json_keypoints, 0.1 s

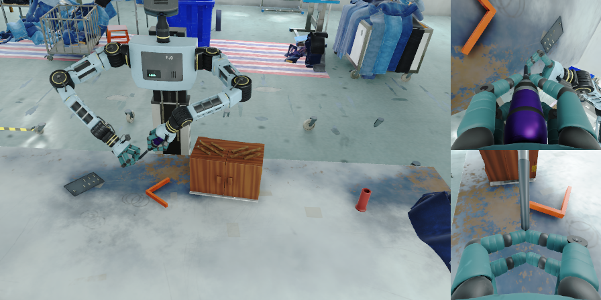R 434 -82 836, 20 74 -64, 96 -26 0, 0, tips 19 -5 108, 19 4 108, -19 6 109, -19 -5 109. L 452 0 953, -17 -62 -77, 11 -78 61, 9, tips 18 13 130, 19 -13 130, -19 -7 129, -19 6 130. Base. Camera 1777 289 1832, -83 2 -56, -1 100 5
{"right": {"points": [410.0, -170.9, 912.8, 424.8, -79.5, 835.9, 444.1, -84.8, 835.9], "thumb": [18.6, -4.9, 108.2], "index": [18.6, 4.3, 108.4], "middle": [-18.6, 5.7, 108.6], "ring": [-18.6, -5.5, 108.6]}, "left": {"points": [472.6, 74.2, 1044.7, 454.0, -11.7, 961.6, 450.9, 11.4, 943.7], "thumb": [18.3, 12.8, 129.6], "index": [18.6, -12.7, 130.0], "middle": [-18.6, -6.7, 129.5], "ring": [-18.6, 5.8, 129.9]}, "base": [0.0, 0.0, 0.000]}

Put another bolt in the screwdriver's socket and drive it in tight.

{"right": {"points": [409.3, -173.4, 909.8, 424.0, -82.2, 832.6, 443.3, -87.4, 832.6], "thumb": [18.6, -3.4, 107.7], "index": [18.6, 1.2, 105.3], "middle": [-18.6, 2.1, 105.9], "ring": [-18.6, -1.8, 105.8]}, "left": {"points": [472.8, 74.5, 1045.7, 453.6, -7.8, 959.9, 451.5, 7.9, 947.7], "thumb": [16.0, -13.2, 113.5], "index": [23.6, 28.4, 95.0], "middle": [-11.6, 17.4, 113.4], "ring": [-11.6, -20.2, 111.9]}}
